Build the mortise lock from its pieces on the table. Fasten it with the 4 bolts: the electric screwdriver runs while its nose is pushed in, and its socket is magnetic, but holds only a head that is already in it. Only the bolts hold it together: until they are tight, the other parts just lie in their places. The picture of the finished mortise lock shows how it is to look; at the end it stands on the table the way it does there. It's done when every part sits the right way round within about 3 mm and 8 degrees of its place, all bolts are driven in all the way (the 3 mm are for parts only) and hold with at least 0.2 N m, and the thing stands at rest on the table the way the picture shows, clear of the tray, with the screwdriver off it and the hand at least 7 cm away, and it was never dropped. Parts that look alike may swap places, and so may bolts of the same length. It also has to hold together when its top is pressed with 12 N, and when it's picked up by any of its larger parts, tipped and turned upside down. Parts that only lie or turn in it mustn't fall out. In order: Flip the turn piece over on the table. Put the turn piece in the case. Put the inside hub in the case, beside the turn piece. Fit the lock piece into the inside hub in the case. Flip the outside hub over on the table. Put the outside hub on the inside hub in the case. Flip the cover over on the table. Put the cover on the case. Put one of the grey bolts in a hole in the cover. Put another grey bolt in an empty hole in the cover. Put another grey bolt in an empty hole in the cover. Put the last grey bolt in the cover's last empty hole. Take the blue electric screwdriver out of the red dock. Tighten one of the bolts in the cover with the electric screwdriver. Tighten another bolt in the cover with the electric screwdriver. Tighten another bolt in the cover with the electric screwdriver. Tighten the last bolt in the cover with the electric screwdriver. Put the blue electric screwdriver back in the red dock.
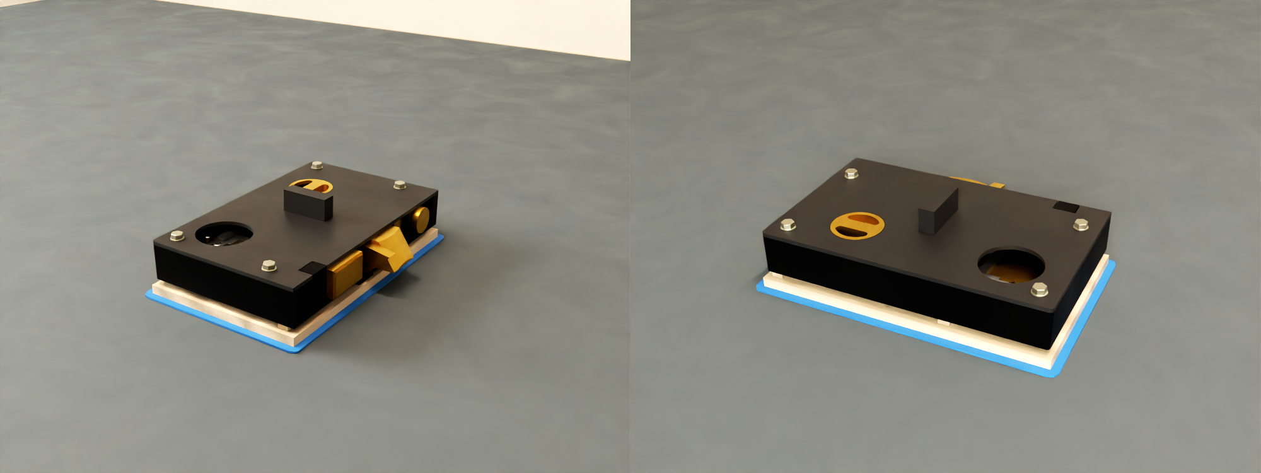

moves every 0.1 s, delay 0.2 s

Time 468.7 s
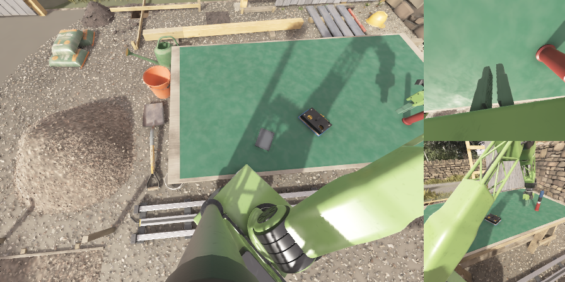C568 R748663348504600493598498520010e671529301

hold
hold
hold
hold
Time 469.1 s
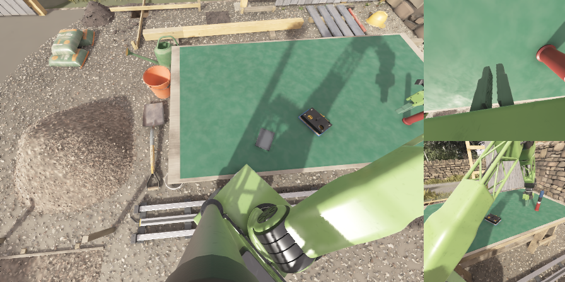C568 R748663348504600493598498520010e671529301

hold
hold
hold
hold
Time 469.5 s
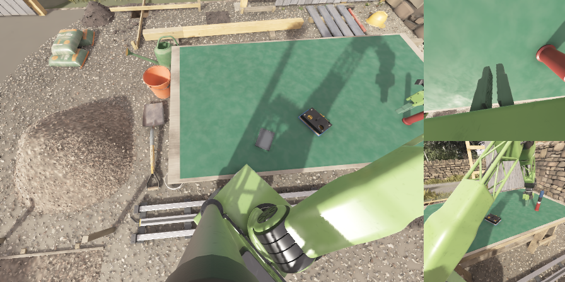C568 R748663348504600493598498520010e671529301

hold
R500499500500500500505
R501494500
R502489500501500499500
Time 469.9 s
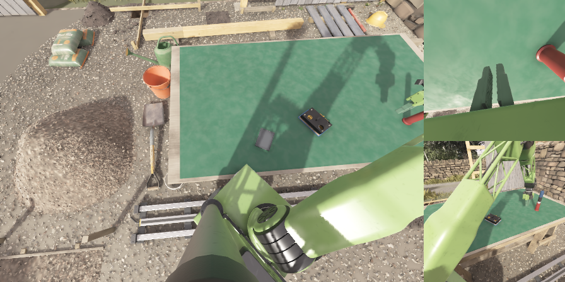C568 R748663348504600493598498520011e671529301

R502486500
R502485500501500499505
R505476499501501499500
R508462498502501498508
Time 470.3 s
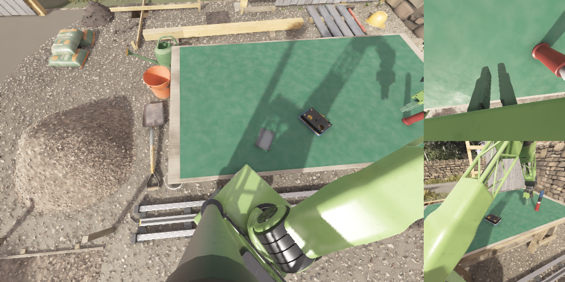C568 R749656348505600495598496520020e669526299

R511455499502501497500
R513455499502502498507
R516456499502502498500
R518457498502501498508
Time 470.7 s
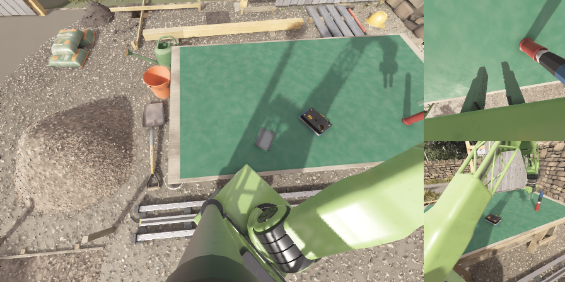C568 R753639348508600497598492518035e665518294

R519458498502502498500
R521458497502502498510
R524459496502502499500
R527462496502502500509
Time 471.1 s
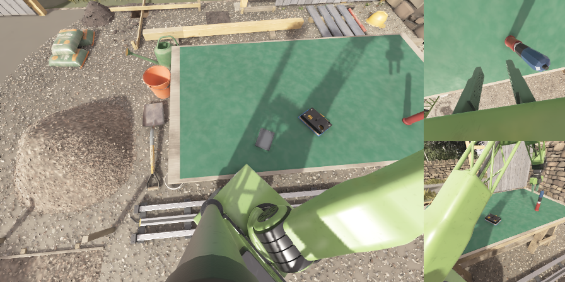C568 R762619347511599500598489515055e664514289

R533472495502503502500
R537484495501503503500
R532507496500502504500
R521523497499501505500
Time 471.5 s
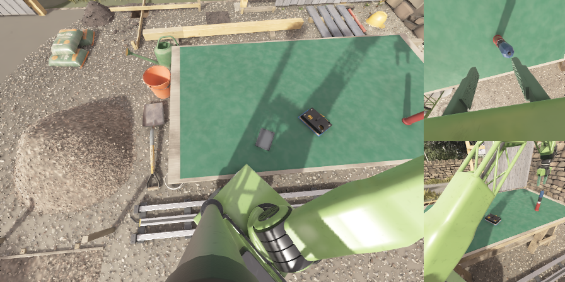C568 R778607344508600502599492510064e672520287

R512524497498501505500
R506517498
R501510500500500501500
R500510501500500501500
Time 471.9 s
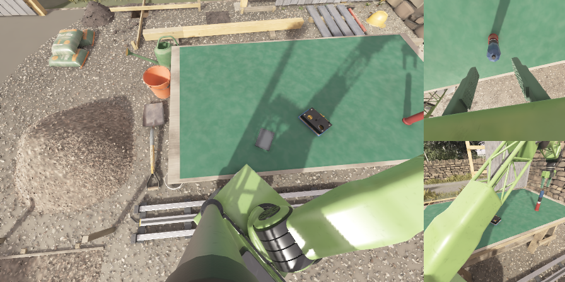C568 R782615343503600500600497509064e681531289

R501509501499500501500
hold
hold
hold
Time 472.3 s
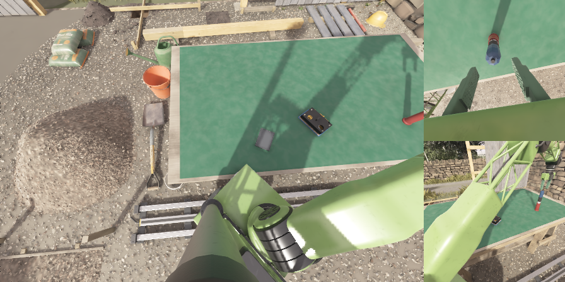C568 R782618344501600500600499510064e682533290

hold
hold
hold
hold
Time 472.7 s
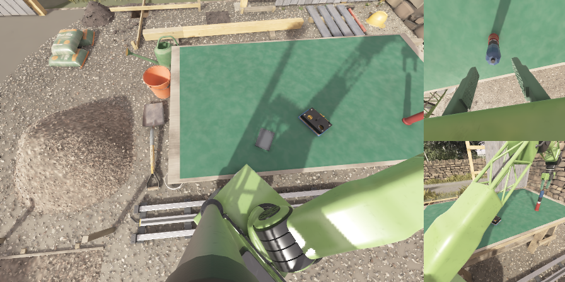C568 R782618344501600500600499510064e682533290

hold
hold
hold
hold
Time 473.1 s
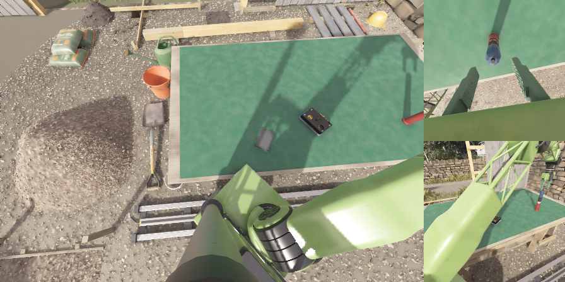C568 R782618344501600500600499510064e682533290

hold
hold
hold
hold
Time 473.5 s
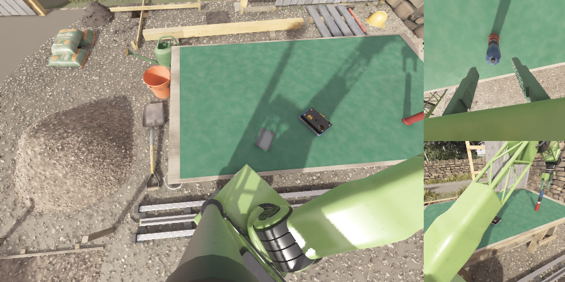C568 R782618344501600500600499510064e682533290

hold
hold
hold
hold
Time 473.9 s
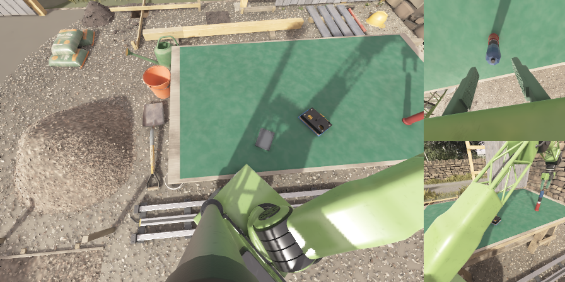C568 R782618344501600500600499510064e682533290

R500500500500500500495
R500503501500495500500
R500508502500489500491
R499511503501485500500
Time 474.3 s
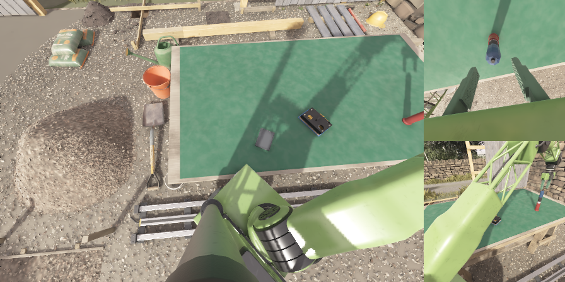C568 R783619344501600500599499515053e682533290

R499512504501484500495
R499516503500487500500
R500523502500491500495
R500530501500495500500
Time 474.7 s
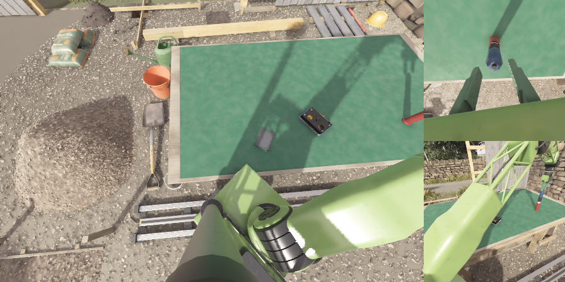C568 R782624346501600501594499534049e683535291

R500535500
R501533501
R501522500
R500511499
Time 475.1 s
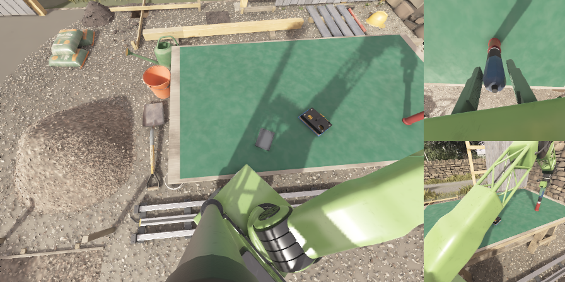C568 R783638346501600500592499538045e685540292

R500505500500500500503
R500501500
R500500500500500500488
hold
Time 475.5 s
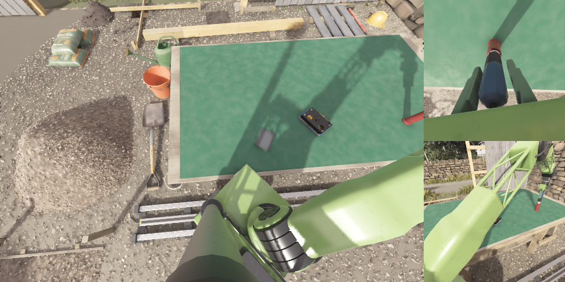C568 R783642346501600500592499538048e686541293

hold
hold
R500500500500500500467
hold
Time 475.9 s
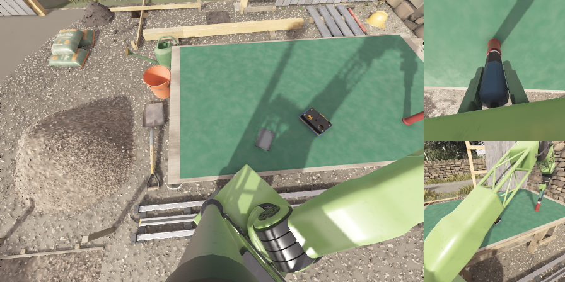C568 R783641346501600501592499538033e686541293

hold
hold
hold
hold
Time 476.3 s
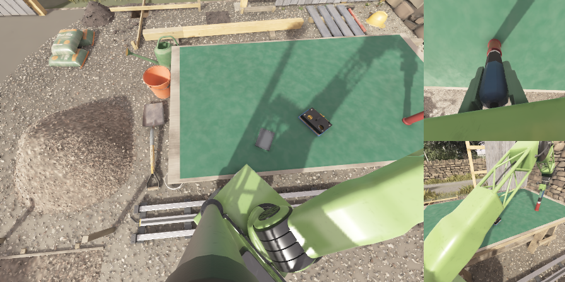C568 R783642346501600500592499538032e686541293

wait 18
R500497500
R500489501
R500479501
R500473500
R500473499
R500473499
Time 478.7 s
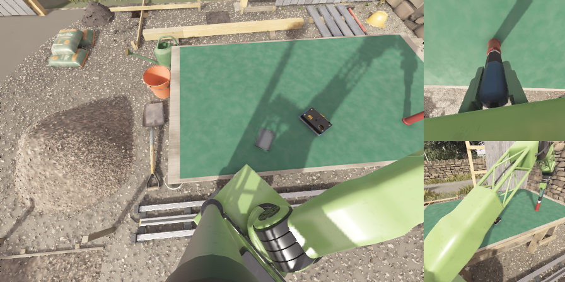C568 R783636346501600500592499538032e684538292

R499474499
R500474500
R500475501
R495476500500501500500
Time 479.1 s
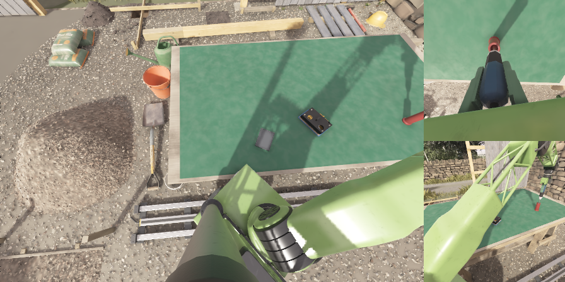C568 R782624346501600501592499538032e682535291

R485478498500502499500
R468481497500504499500
R454488496500505500500
R449494494500505501500
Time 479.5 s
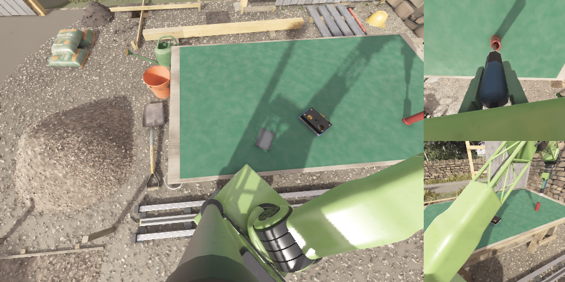C568 R778615345502600501593498536032e675525289

R449497493500505501500
R449499493500504501500
R449500493500504501500
R450501494499504501500
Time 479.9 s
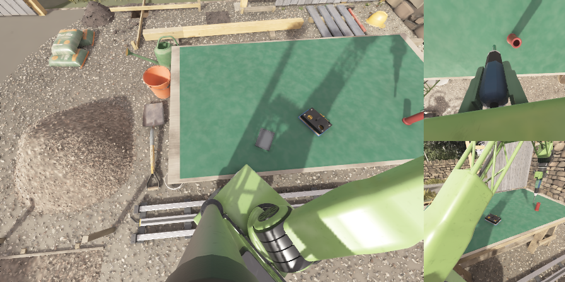C568 R755613343502600501596498529032e660507285

R450501494499504501500
R449501493500504501500
R449502494500503501500
R449503496500503500500
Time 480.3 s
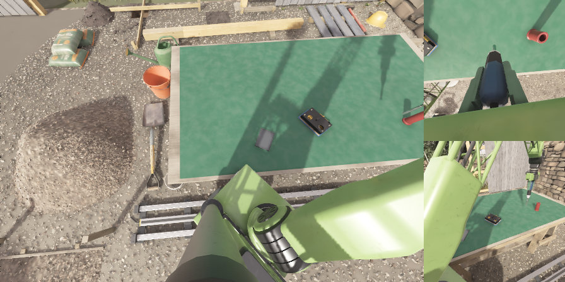C568 R733615339501600500597499523032e646495282

R450505496500503500500
R450506495500503500500
R450509494500503501500
R450509494500503501500
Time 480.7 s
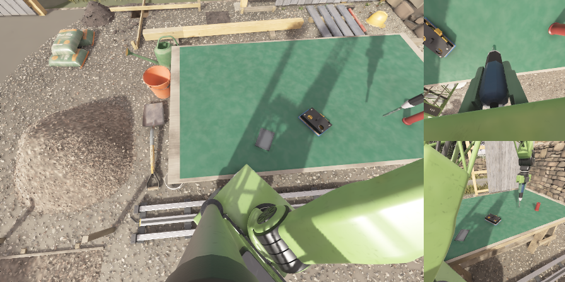C568 R710617337502600501598498518032e633487279

R451509494500502500500
R451510494500502500500
R453511493500502500500
R455513493500502501500
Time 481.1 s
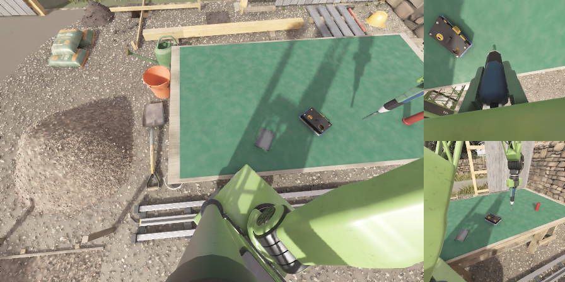C568 R688622334502600501599498514032e621481278

R461514494500502501500
R473512496499502501500
R484508498
R494504500
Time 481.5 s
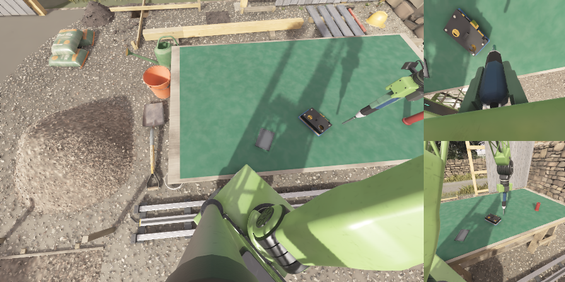C568 R670628331502600501599498511032e615478278

hold
R500499500
hold
hold
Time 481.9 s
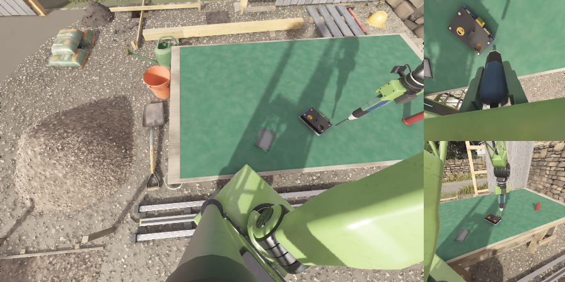C568 R667630331501600500599499510032e614479279

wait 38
R498499501
R493501504501500500500
R489502506
R489502506501500499500
R492501505
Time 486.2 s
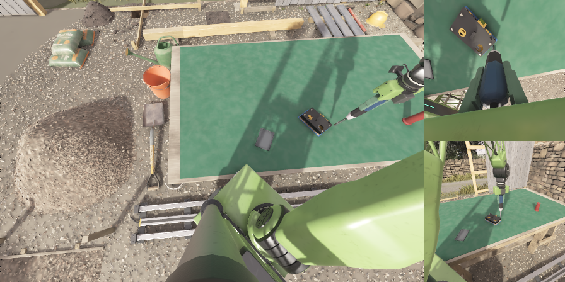C568 R664631333501600501599499510032e613478280

hold
hold
hold
hold
hold
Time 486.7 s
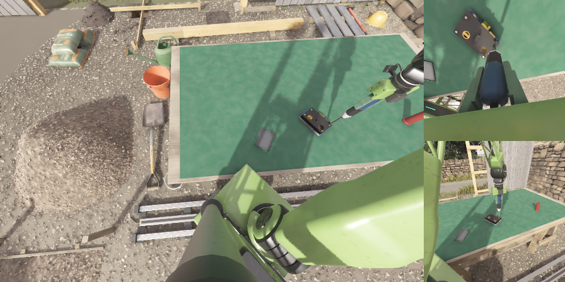C568 R662632334502600502599498510032e612478281

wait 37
R500500500
R499502499
R499504498
R499504499
R500504500
R500503500
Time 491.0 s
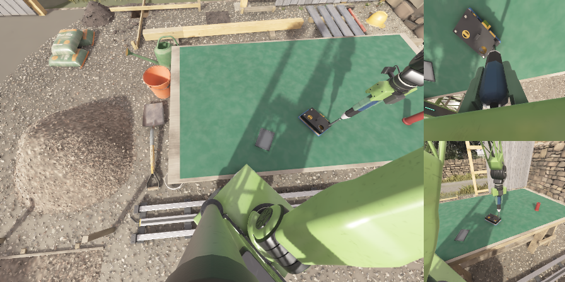C568 R662634333502600502599498510032e613479282

R500504500
R500503500
R500503500
R500504500
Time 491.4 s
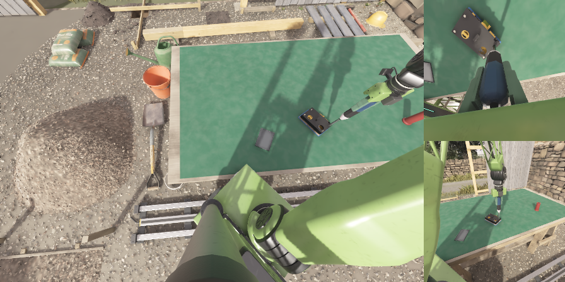C568 R662635334502600502599498510032e614480282

hold
R500503500
R500503500
R500504500
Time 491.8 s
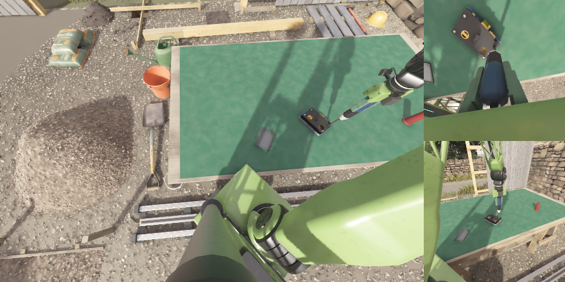C568 R662635334502600502599498510032e614480283

hold
hold
R500504500
hold
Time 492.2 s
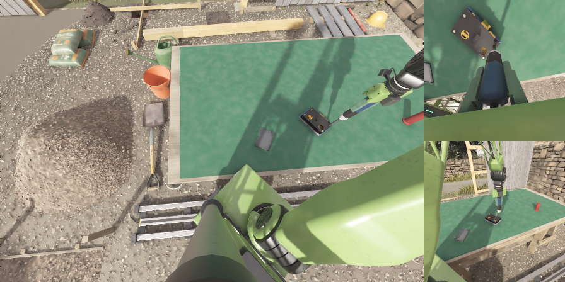C568 R662636334502600502599498510032e614480283

R500504500
hold
R500504500
hold
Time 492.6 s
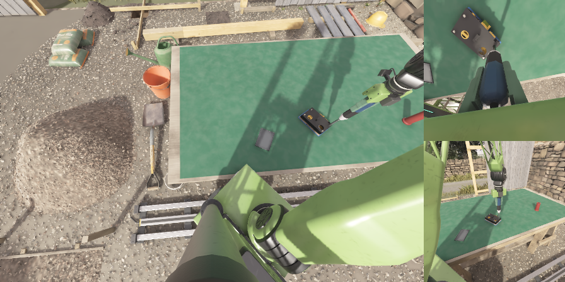C568 R662636333502600502599498510032e614480283

hold
R500504501
hold
R500504500
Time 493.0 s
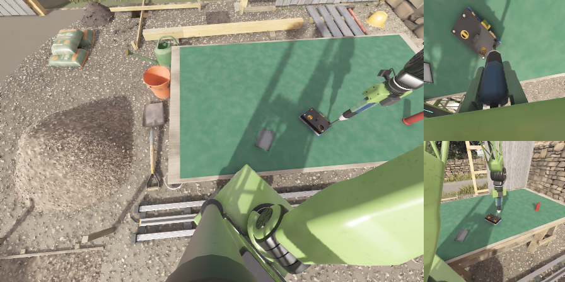C568 R662636334502600502599498510032e614480283

hold
hold
R500505501
hold
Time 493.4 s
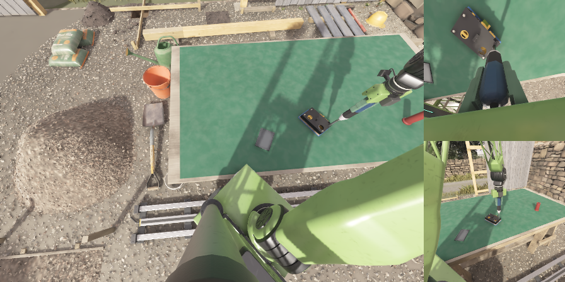C568 R662636333502600502599498510032e614480283

hold
R500504500
hold
hold
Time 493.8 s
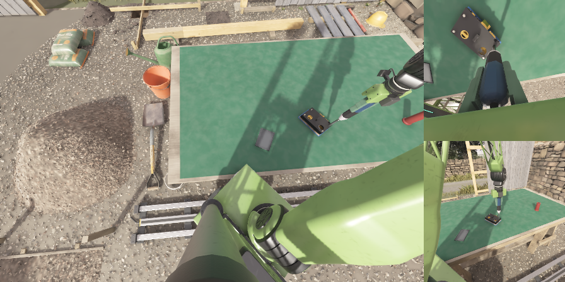C568 R662636333502600501599498510032e614480283

R500504501500501501500
hold
hold
hold
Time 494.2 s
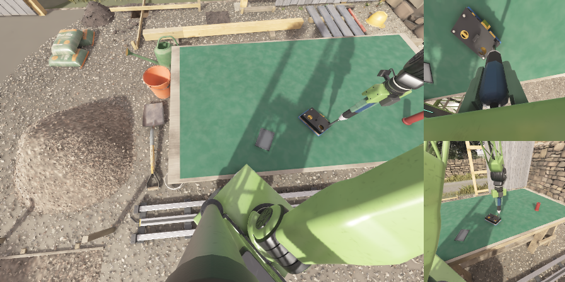C568 R662636334502600502599498510032e615480283

hold
hold
hold
hold
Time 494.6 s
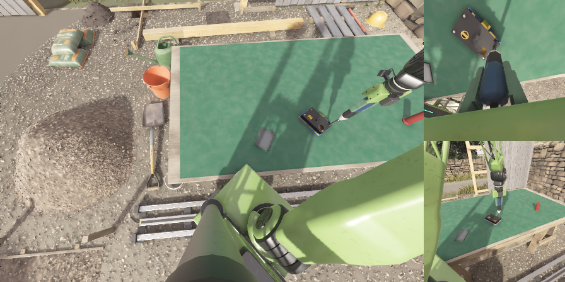C568 R662636334502600502599498510032e615480283

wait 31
R500503500
R500500500
R499497500
R499495500
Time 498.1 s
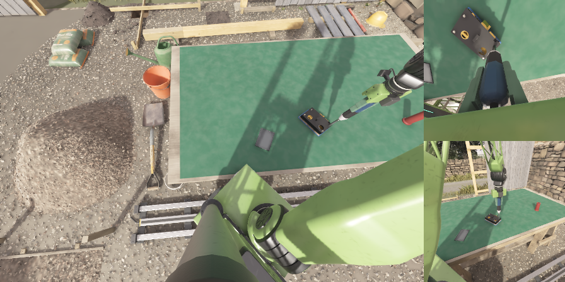C568 R662636334502600502599498510032e614480283

R497493501
R490488504
R481486509
R475490515500499500500
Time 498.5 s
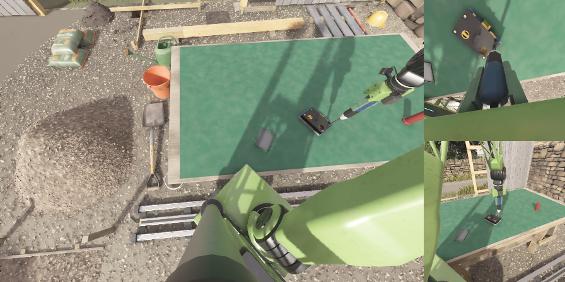C568 R660633334501600501599499510032e612479282

R470495519
R468498520
R467499519
R468501518
